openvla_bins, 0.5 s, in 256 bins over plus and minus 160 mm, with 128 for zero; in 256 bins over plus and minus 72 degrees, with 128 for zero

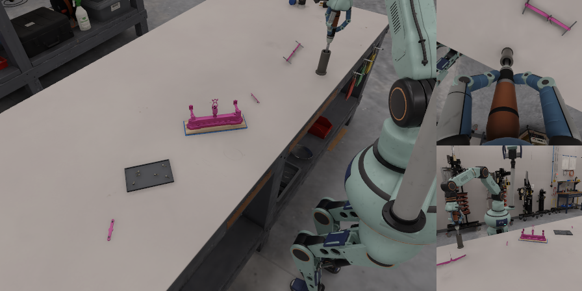R 459 -466 1315, 0 68 73, 60 -58 55, 22, tips 0 -26 145, 12 8 143, -13 8 143. Base. Camera 836, -1 -69 -73

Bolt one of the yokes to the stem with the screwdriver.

129 92 90 127 129 127 12 128 128 128 129 127 128 128 127 127 128 128 128
